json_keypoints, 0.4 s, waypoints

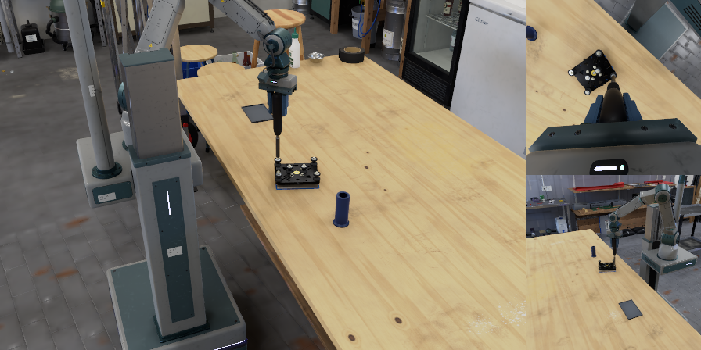R -92 -396 232, -1 0 -100, 74 68 -1, 35. Base. Camera -1564 210 1006, 79 -30 -54, -36 -93 -1
{"arm": {"points": [-91.6, -395.7, 352.0, -112.3, -414.4, 232.2, -72.2, -377.4, 231.9]}, "base": [0.0, 0.0, 0.000]}

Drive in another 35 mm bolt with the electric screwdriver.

{"arm": {"points": [-91.5, -395.8, 337.1, -108.9, -410.6, 217.2, -75.7, -380.8, 217.1]}, "base": [-0.1, -0.3, 0.000]}
